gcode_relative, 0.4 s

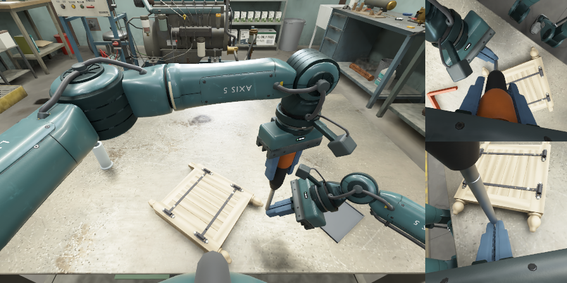R 385 -157 101, 13 72 -69, 98 -17 0, 2. L 389 -143 262, -2 -1 -100, -33 94 0, 37. Base. Head 0 41. Camera 114 0 584, 75 0 -66, 0 -100 0

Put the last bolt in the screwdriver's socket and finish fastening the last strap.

T1 G91 G1 X0.0 Y0.0 Z0.0 A0.0 B0.0 C0.0 S16.8
T2 G91 G1 X0.2 Y-0.2 Z1.1 A0.0 B0.0 C0.0 S27.3
